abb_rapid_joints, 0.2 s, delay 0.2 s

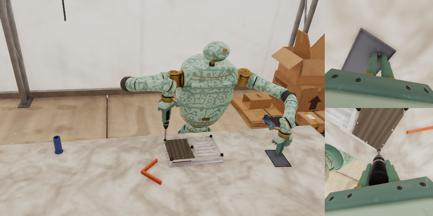R joints 112 79 -80 130 -123 128 -39, 394 -336 195, 0 0 -100, 72 -70 0, 34. L joints 88 54 -83 91 -132 102 -160, 558 329 17, 0 2 -100, -25 97 2, 12. Torso joints 201. Base. Camera 1696 -625 1013, -86 17 -49, 17 98 4
T_ROB_R: MoveAbsJ [112.2,78.5,-79.6,129.6,-123.4,128.2,-39.2], vmax, fine, tool0;
T_ROB_R: g_MoveTo 34.2;
T_ROB_L: MoveAbsJ [88.1,53.5,-82.9,91.0,-132.4,101.6,-159.6], vmax, fine, tool0;
T_ROB_L: g_MoveTo 12.1;
Set_torso [201.2];
Set_base [0.0,0.0,0.0];

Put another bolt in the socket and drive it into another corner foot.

T_ROB_R: MoveAbsJ [111.8,78.5,-79.9,129.6,-123.5,128.0,-39.1], vmax, fine, tool0;
T_ROB_R: g_MoveTo 0.0;
T_ROB_L: MoveAbsJ [87.7,53.5,-82.4,90.0,-131.3,100.8,-160.3], vmax, fine, tool0;
